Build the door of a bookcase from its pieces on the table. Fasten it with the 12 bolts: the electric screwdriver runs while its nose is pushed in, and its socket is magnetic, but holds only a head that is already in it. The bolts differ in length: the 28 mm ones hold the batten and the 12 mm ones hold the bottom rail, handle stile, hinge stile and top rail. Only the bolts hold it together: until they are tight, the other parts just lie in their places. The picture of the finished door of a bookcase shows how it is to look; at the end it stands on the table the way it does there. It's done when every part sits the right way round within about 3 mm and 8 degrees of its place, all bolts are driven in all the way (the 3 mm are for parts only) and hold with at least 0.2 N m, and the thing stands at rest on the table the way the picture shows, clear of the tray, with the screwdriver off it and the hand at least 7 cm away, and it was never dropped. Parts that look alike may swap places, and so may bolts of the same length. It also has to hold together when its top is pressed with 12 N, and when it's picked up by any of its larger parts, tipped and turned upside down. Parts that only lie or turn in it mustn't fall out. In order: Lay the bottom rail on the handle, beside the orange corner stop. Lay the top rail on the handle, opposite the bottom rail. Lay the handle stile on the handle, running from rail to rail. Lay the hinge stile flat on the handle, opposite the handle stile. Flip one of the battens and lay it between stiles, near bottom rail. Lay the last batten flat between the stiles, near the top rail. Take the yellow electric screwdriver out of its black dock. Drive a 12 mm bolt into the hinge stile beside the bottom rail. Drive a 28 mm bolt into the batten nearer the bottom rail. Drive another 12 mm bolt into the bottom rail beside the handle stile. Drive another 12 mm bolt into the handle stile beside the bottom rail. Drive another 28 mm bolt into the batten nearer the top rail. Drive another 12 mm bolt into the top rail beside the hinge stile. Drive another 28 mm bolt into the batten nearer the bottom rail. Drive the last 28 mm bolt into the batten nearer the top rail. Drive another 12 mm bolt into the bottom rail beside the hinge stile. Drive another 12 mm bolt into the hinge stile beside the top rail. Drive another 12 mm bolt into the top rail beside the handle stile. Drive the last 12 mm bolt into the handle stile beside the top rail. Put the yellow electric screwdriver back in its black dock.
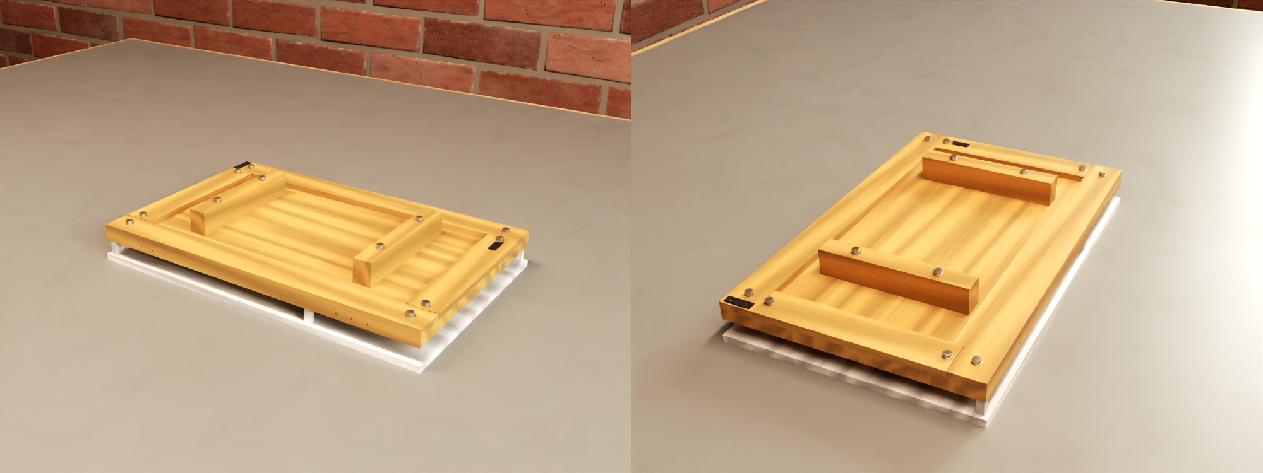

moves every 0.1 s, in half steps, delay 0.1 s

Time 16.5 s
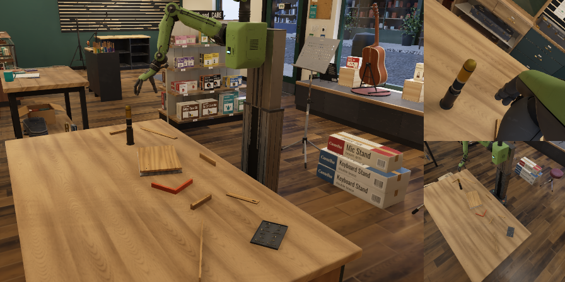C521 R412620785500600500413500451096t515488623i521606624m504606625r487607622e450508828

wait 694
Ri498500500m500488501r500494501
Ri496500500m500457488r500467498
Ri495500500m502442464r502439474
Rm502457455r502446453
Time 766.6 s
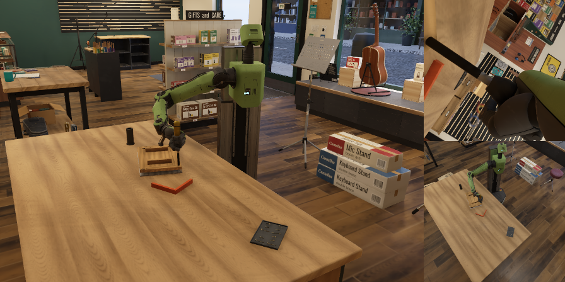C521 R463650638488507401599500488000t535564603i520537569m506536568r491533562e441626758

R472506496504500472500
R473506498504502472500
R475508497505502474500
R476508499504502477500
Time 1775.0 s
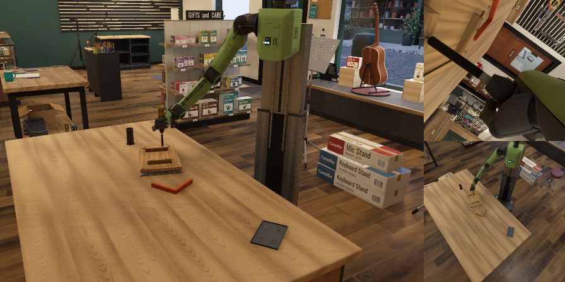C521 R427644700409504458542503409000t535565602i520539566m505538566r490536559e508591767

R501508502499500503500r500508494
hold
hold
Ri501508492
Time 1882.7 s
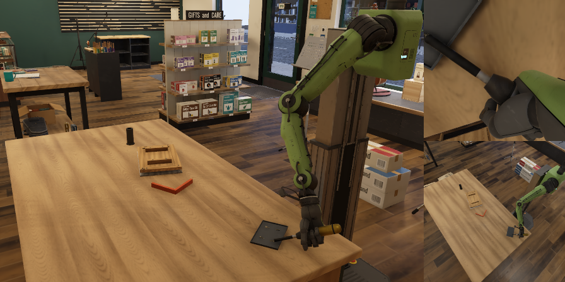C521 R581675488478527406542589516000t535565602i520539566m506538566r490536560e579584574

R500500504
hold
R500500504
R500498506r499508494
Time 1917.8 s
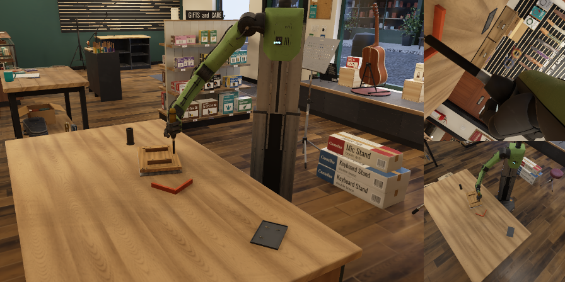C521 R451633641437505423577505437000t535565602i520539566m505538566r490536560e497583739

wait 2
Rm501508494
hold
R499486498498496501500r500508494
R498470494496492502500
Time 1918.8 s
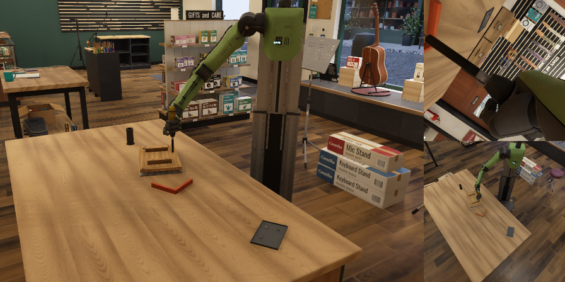C521 R450631640438501422578504438000t535565602i520539566m506538566r491536559e497583738

R503554501505514496500
R500542506505512496500
R499526507
R500510504504504498500i501508491
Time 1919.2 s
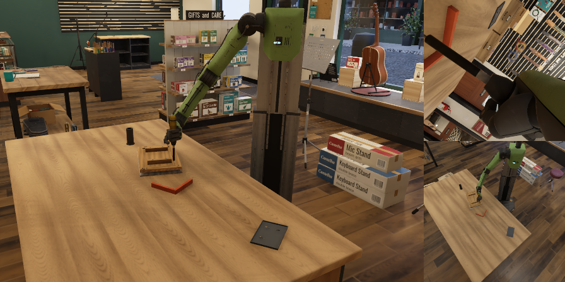C521 R450642641431503428572503431000t535565602i520539566m505538566r491536559e502589733

hold
R500498500502500499500r499508494
hold
hold
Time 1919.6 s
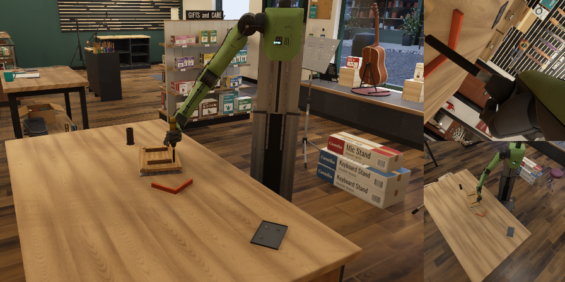C521 R450644642430504429571504430000t535565602i520539566m505538566r490536559e503589732

hold
hold
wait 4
Ri500508492
hold
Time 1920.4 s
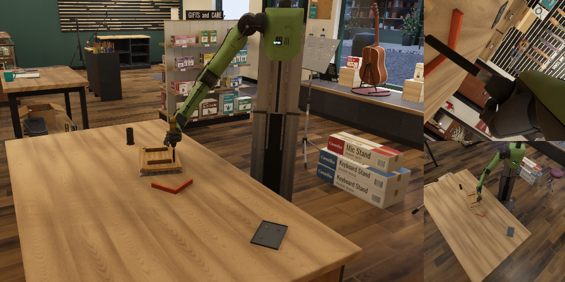C521 R450643641430504429571504430000t535565602i520539566m505538566r490536559e503589732

hold
hold
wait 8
Rm501508495
hold
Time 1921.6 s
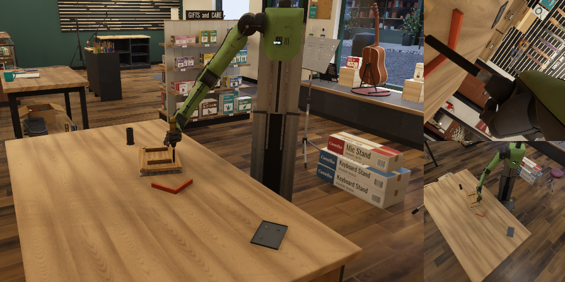C521 R450643641430504429571504430000t535565602i520539566m505538566r490536559e503589732

Ri501508492
hold
hold
Rm499508494
Rr499508495
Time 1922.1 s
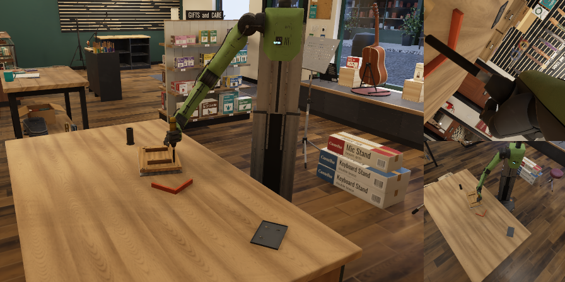C521 R450643641430504429571504430000t535565602i520539566m506538566r490536559e503589732

hold
hold
Ri501508491
Rm500508495
Rr499508494
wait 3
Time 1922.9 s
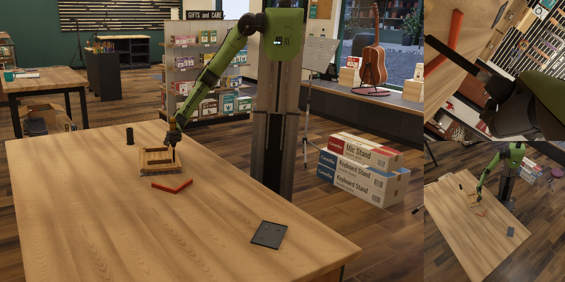C521 R450643641430504429571504430000t535565602i520539566m505538566r490536560e503589732

hold
hold
hold
hold
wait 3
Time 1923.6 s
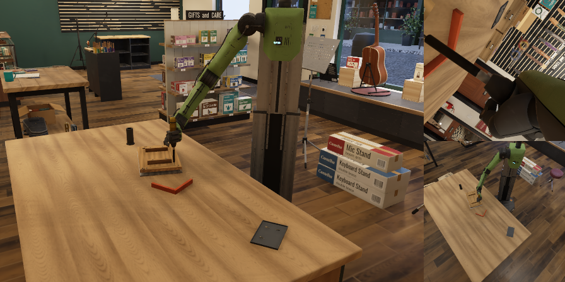C521 R450643641430504429571504430000t535565602i520539566m505538566r490536560e503589732

hold
hold
hold
Rr500508494
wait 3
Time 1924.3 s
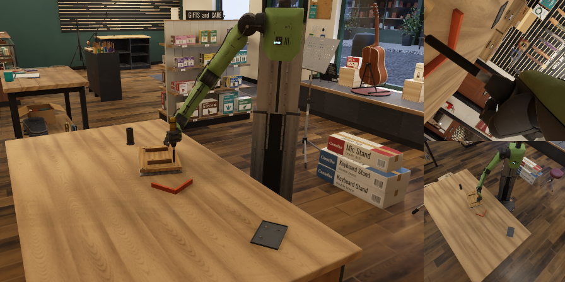C521 R450643641430504429571504430000t535565602i520539566m505538566r491536559e503589732

hold
hold
hold
Rr499508494
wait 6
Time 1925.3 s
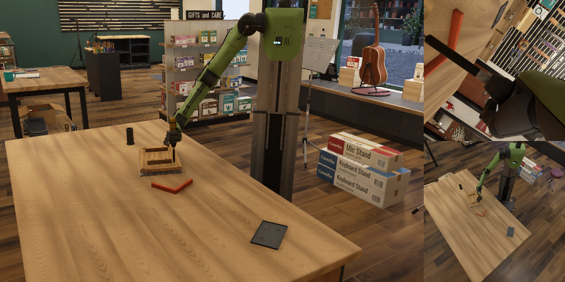C521 R450643641430504429571504430000t535565602i520539566m505538566r490536559e503589732

hold
hold
Ri500508492
hold
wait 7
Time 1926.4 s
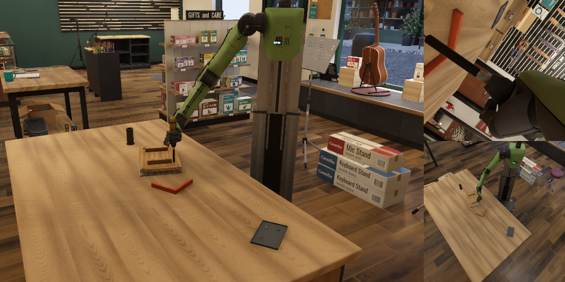C521 R450643641430504429571504430000t535565602i520539566m505538566r490536559e503589732

hold
hold
Ri501508492m500508494
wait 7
Rm500508495
hold
hold
Ri501508491r499508494
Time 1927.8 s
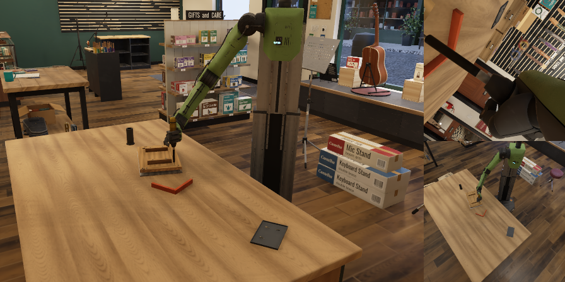C521 R450643641430504429571504430000t535565602i520539566m506538566r490536559e503589732

hold
hold
hold
hold
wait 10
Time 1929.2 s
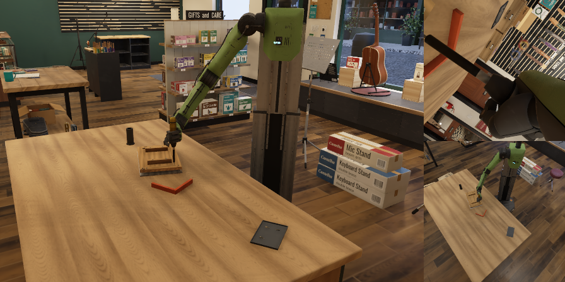C521 R450643641430504429571504430000t535565602i520539566m506538566r490536559e503589732

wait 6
Rm499508495
hold
hold
hold
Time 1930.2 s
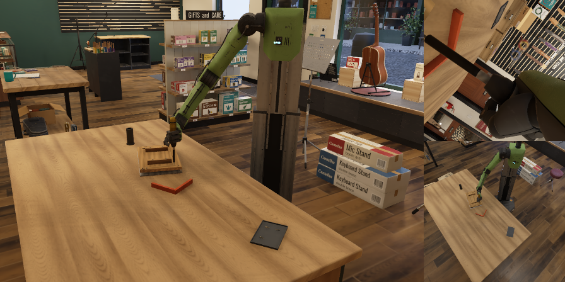C521 R450643641430504429571504430000t535565602i520539566m505538566r490536559e503589732

hold
Rr499508495
hold
hold
Rm500508494
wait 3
Rm501508495
hold
Rr500508494
hold
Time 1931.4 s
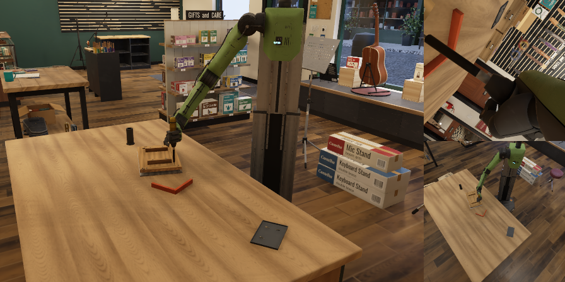C521 R450643641430504429571504430000t535565602i520539566m506538566r490536560e503589732

hold
hold
Ri500508492m499508494
hold
Rr499508494
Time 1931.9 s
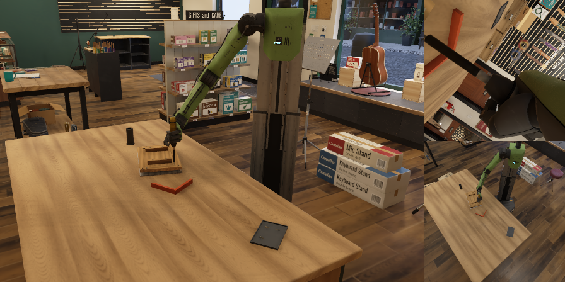C521 R450643641430504429571504430000t535565602i520539566m505538566r491536559e503589732

hold
hold
Ri501508492
Rm500508495
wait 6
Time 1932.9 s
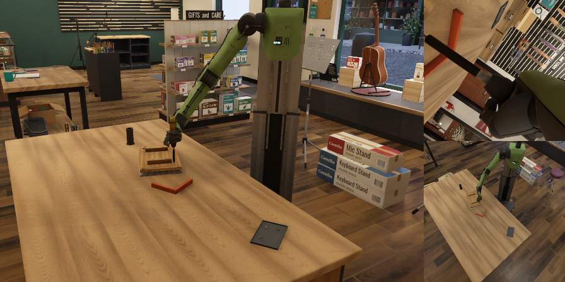C521 R450643641430504429571504430000t535565602i520539566m505538566r490536559e503589732

hold
hold
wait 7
Ri501508491
hold
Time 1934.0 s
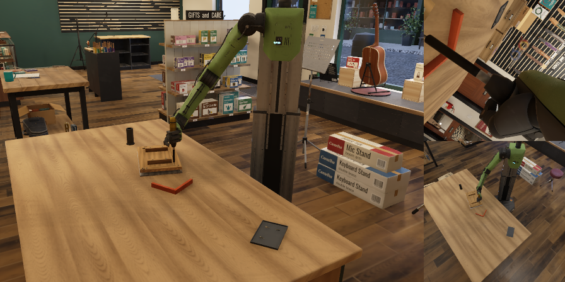C521 R450643641430504429571504430000t535565602i520539566m505538566r490536559e503589732

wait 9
Rr499508494
hold
hold
hold
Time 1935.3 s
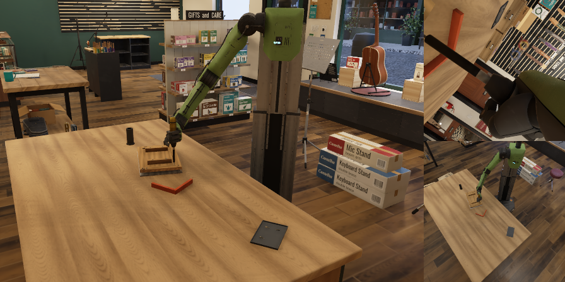C521 R450643641430504429571504430000t535565602i520539566m505538566r490536559e503589732

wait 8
Rm501508494
hold
hold
hold
hold
Rm499508495
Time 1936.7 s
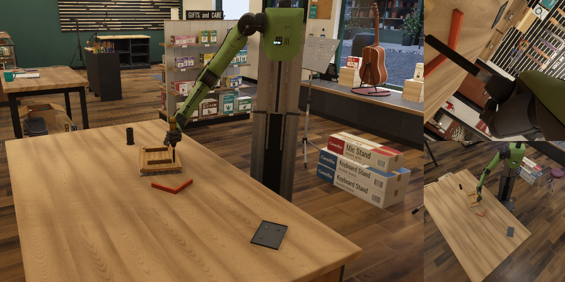C521 R450643641430504429571504430000t535565602i520539566m506538565r490536559e503589732

hold
hold
hold
hold
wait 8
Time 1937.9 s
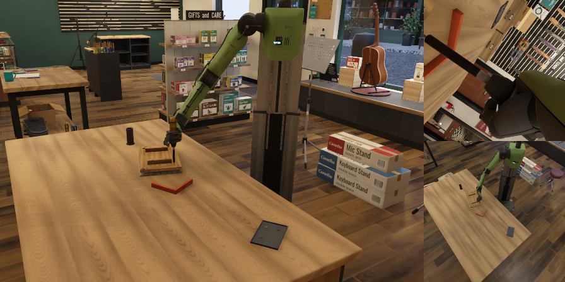C521 R450643641430504429571504430000t535565602i520539566m505538566r490536559e503589732

hold
hold
hold
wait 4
Ri500508492
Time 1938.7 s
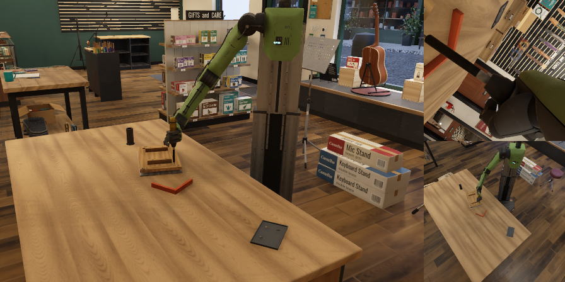C521 R450643641430504429571504430000t535565602i520539566m505538566r490536559e503589732

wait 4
Ri501508492
hold
hold
hold
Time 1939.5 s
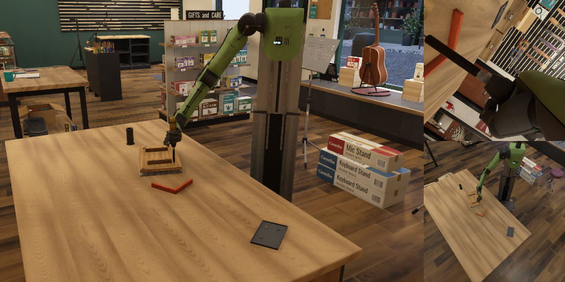C521 R450643641430504429571504430000t535565602i520539566m505538566r490536559e503589732

hold
hold
hold
hold
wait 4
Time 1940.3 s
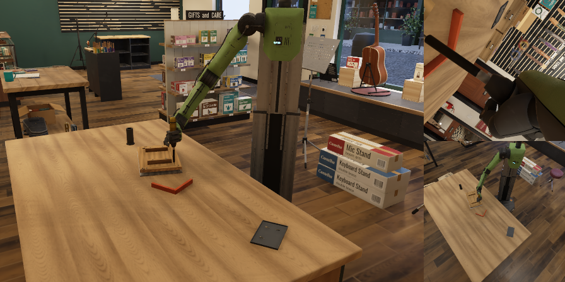C521 R450643641430504429571504430000t535565602i520539566m505538566r490536559e503589732

hold
Rm501508495
hold
hold
hold
hold
Rm499508495
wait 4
Rm500508494
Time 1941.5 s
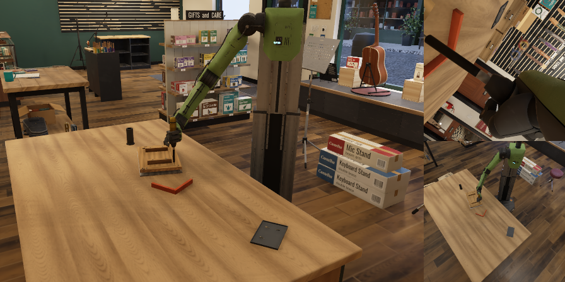C521 R450643641430504429571504430000t535565602i520539566m505538566r490536559e503589732

Ri501508491
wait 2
R503504503
R506510504500502500500r500508495
hold
R503502501
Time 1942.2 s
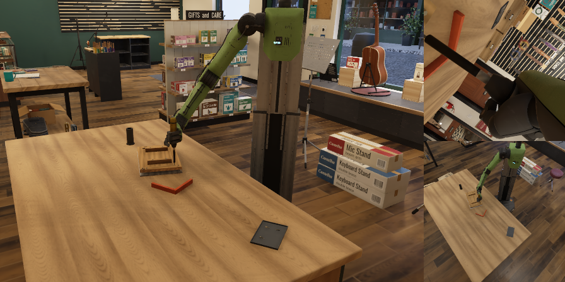C521 R450645642430504429571504430000t535565602i520539566m505538566r490536559e503590732

Rm500508495
hold
hold
hold
Rr499508494
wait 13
Rr499508494
hold
hold
hold
Ri501508492
hold
hold
hold
Rm499508494
hold
hold
hold
hold
hold
Rm500508495
hold
hold
hold
hold
Ri500508491
hold
hold
Rm500508494
hold
hold
hold
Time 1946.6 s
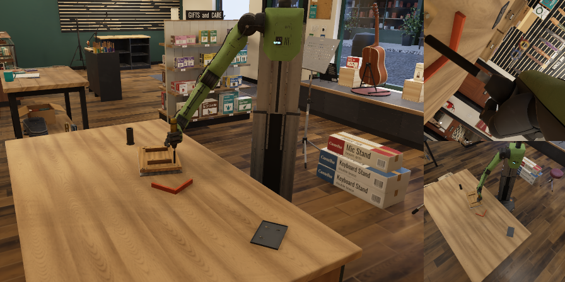C521 R451645642429504429571504430000t535565602i520539566m506538566r490536559e504590731

hold
hold
Rm501508495
Ri501508492
hold
hold
hold
hold
Rm499508495
hold
hold
hold
hold
hold
hold
hold
Rm500508494
hold
hold
hold
Ri501508491
hold
hold
hold
hold
hold
hold
Rm500508495
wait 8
R502498499
R502500499
hold
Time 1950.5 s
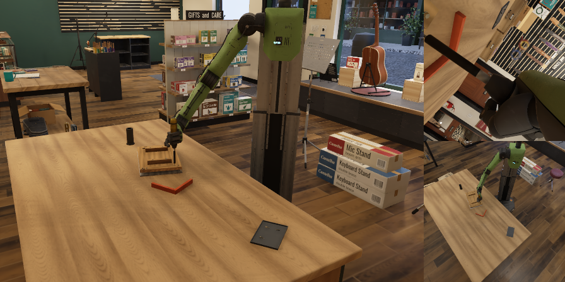C521 R451645642429504429571504430000t535565602i520539566m506538566r490536559e504590731

hold
R502500499
hold
hold
R500500500
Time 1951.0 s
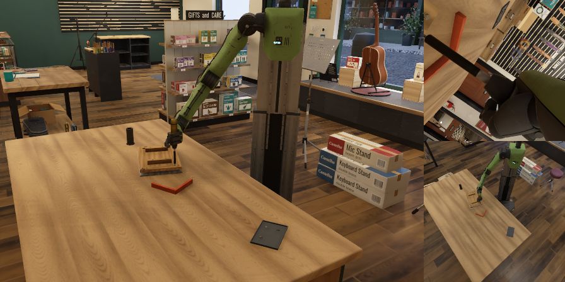C521 R451645642429504429571504429000t535565602i520539566m506538566r490536559e504590731

hold
hold
R501502502
hold
